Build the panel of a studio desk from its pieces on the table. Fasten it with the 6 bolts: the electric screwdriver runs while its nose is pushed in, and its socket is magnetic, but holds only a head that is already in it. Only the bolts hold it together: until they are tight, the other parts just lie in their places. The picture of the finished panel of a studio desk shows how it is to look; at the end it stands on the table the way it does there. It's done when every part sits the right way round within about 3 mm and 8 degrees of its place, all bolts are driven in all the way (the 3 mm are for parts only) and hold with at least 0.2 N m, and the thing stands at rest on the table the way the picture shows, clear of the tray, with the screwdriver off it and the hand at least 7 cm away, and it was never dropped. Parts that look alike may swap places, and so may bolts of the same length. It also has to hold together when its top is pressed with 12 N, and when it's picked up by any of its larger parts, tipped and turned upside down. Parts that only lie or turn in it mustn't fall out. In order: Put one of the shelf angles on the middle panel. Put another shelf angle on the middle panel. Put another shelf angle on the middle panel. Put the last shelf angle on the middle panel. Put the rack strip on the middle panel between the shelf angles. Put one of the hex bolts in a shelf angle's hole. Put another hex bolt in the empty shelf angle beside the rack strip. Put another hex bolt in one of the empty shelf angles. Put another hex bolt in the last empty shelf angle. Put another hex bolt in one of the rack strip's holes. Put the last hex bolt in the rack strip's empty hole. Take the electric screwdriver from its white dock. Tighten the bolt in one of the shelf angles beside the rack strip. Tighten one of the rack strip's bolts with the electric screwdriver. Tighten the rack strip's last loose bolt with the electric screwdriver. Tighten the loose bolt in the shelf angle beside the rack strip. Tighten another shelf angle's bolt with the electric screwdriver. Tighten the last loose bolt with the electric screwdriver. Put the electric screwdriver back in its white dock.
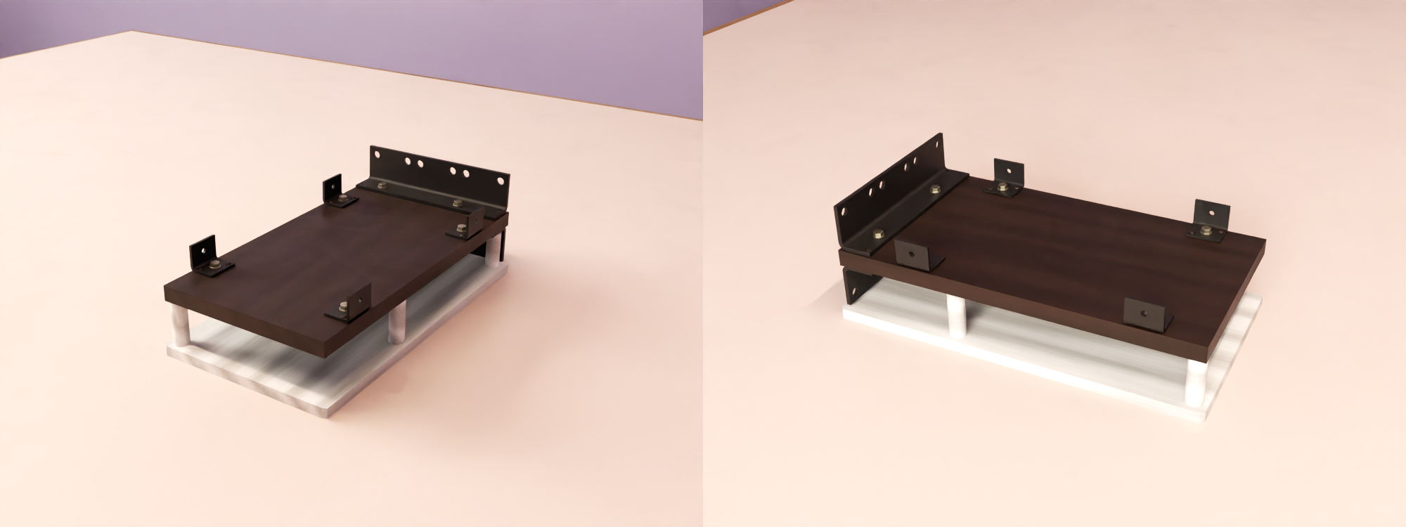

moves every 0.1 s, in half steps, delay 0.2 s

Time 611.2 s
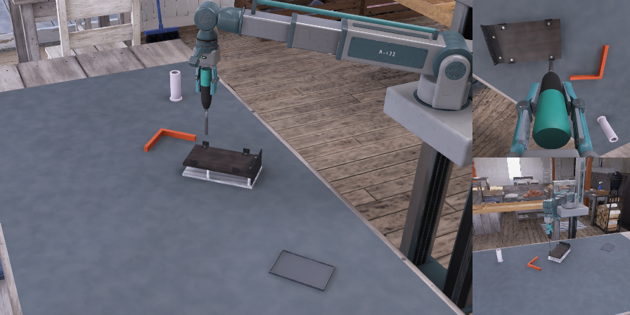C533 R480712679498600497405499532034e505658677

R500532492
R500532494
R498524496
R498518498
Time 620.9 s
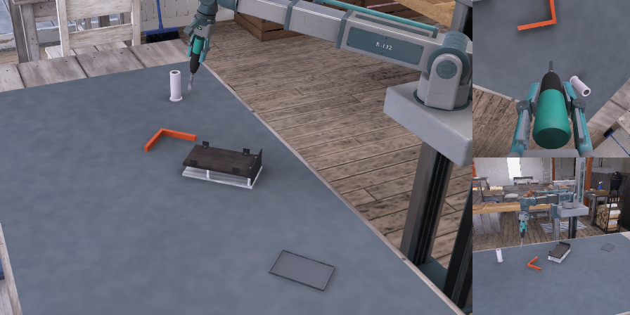C533 R469707736479597509413477545034e503655721

R457480611494506490500
R459480611494506488500
R457478609494506488500
R457478609494508488500
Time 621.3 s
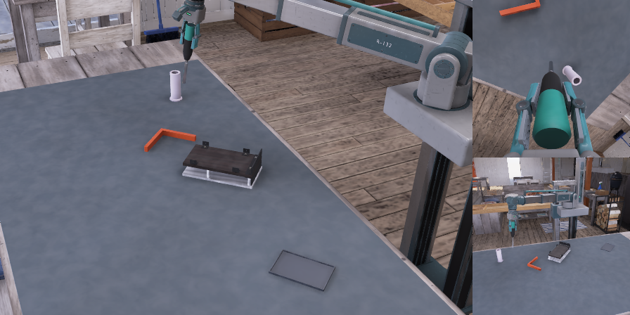C533 R461704755486599505414485550034e491651741

R457480605494508490500
R462480599494506490500
R468482585494504492500
R478486563496504494500
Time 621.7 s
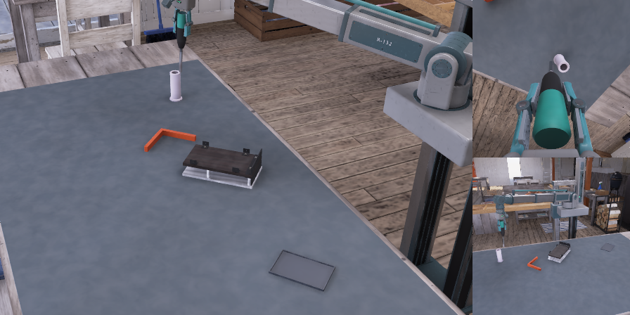C533 R453701774493600501416493554034e478647761

R485490540
hold
hold
hold
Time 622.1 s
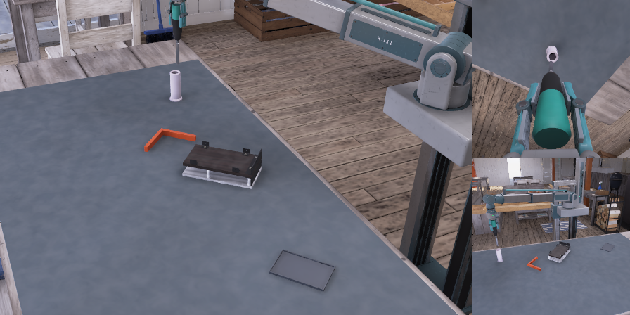C533 R449699787497600498417498556034e471645774

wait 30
R500500498
R498506496
R494518494
R492534490
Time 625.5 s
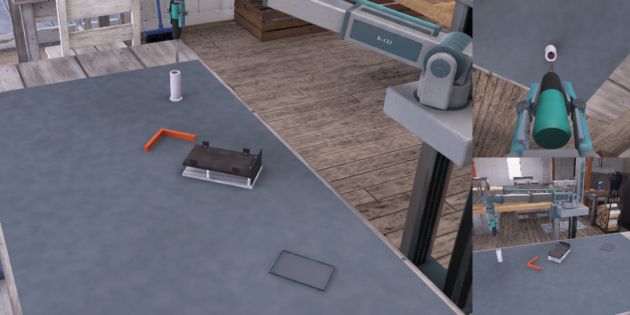C533 R448698787497600498417498556034e471645775

R492550488
R494564488498500500500
R494572492
R496578496
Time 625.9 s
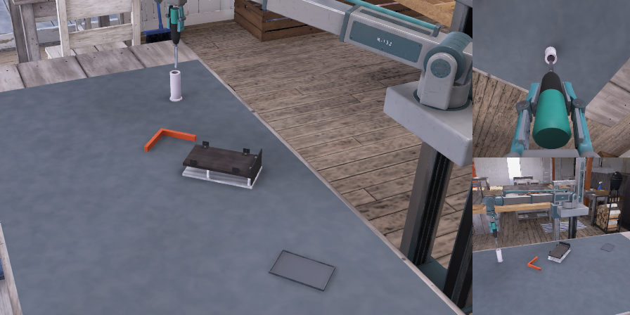C533 R447702786497600498417498556034e470650773

R498580498
R500576500
R502566500
R500552502
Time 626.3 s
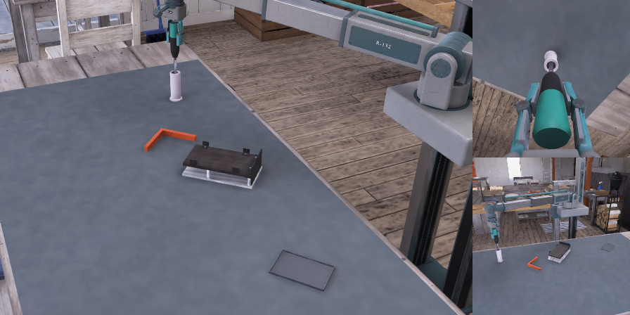C533 R446717785497600497417499556034e469662773

R500540500
R500532500
R500526500
R502522498
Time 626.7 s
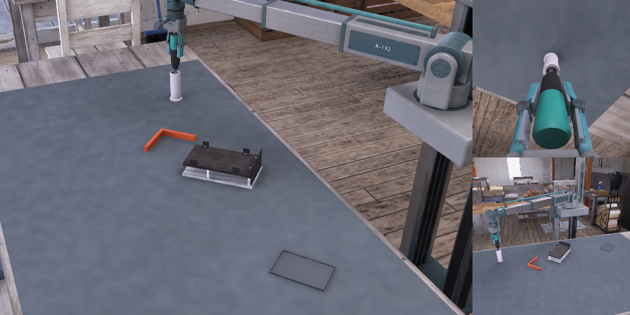C533 R446728785497600497417499556034e469671773

R502518498
R502512498
R502508500
hold
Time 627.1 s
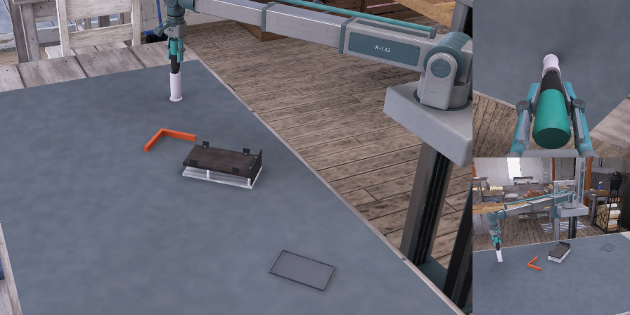C533 R446732785496600497417499556034e469675773

hold
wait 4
R504502502502500498524
hold
hold
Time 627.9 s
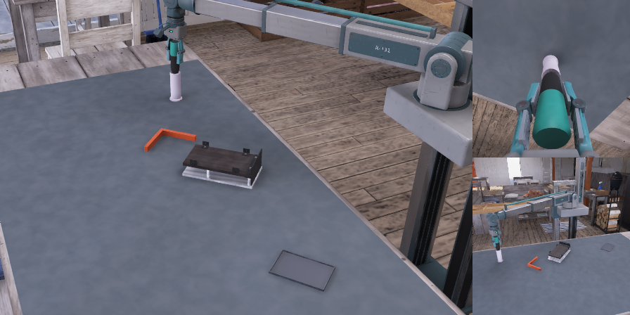C533 R446733785496600497417498556034e469676773

hold
hold
hold
hold
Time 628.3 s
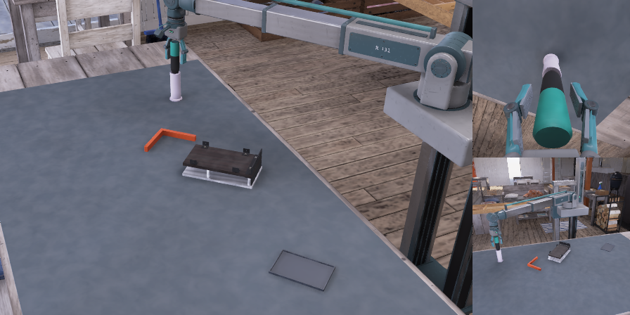C533 R447733785496600498417498556058e469677773

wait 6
R500496500
R500488500500500500504
R498468500
R498448500500500500508
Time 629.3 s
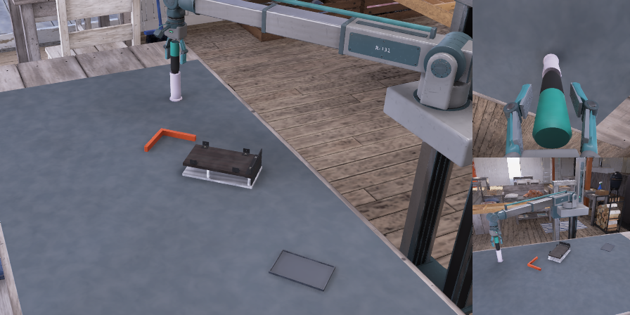C533 R446733785497600498417498556058e469676772

R498428502
R500414502
R500408502500500500503
R500414500
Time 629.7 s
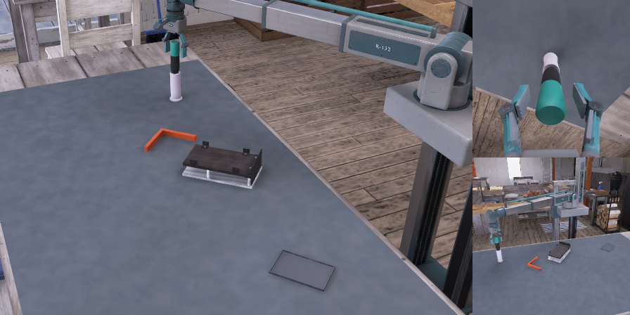C533 R446727785497600498417498556066e469670773

R500430500
R500452498
R500472498
R500486498
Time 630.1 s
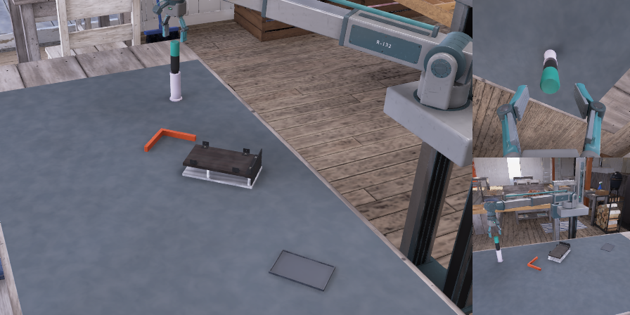C533 R446711785497600498417498556069e469656773

hold
hold
hold
hold
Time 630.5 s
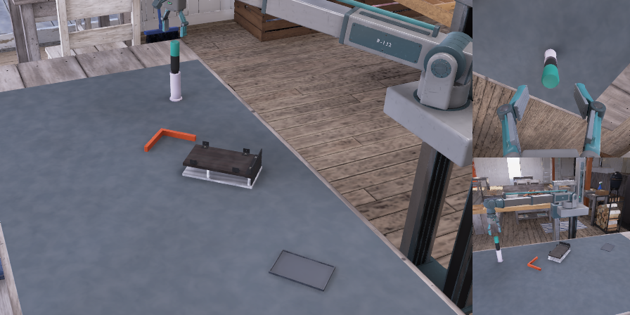C533 R446707785497600498417498556069e469653773

hold
hold
hold
hold
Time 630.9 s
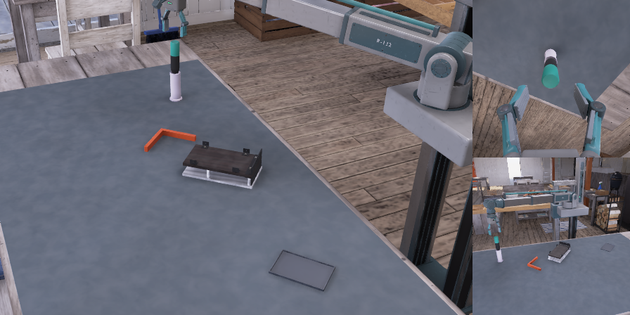C533 R446707785497600498417498556069e469653773

hold
hold
hold
hold
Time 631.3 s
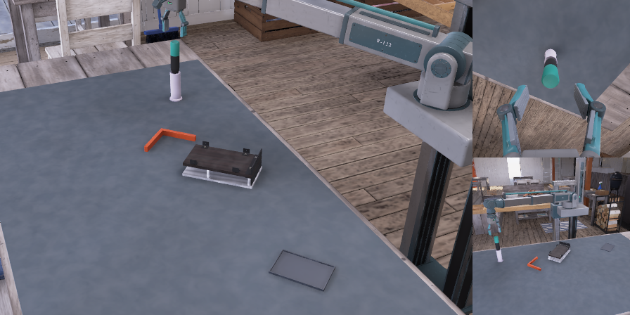C533 R446707785497600498417498556069e469653773

done
